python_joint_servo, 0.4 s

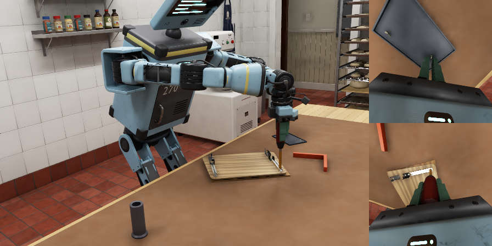R joints 113 0 -98 46 95 -83 2, 623 -18 915, 0 1 -100, 69 -72 0, 30. L joints 76 66 -73 102 72 -76 128, 444 397 777, 0 0 -100, -100 -5 0, 8. Torso joints 431. Base. Camera 1174 -1157 1352, -64 71 -29, 75 65 -6
right.servo_j([1.973, -0.004, -1.708, 0.809, 1.657, -1.450, 0.042])
right.gripper.move(0.030)
left.servo_j([1.322, 1.157, -1.273, 1.774, 1.251, -1.318, 2.236])
left.gripper.move(0.008)
torso.move(0.431)
base.move(0.000, 0.000, 0.000)

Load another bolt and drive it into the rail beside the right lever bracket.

right.servo_j([1.975, -0.003, -1.707, 0.811, 1.658, -1.451, 0.043])
right.gripper.move(0.000)
left.gripper.move(0.007)
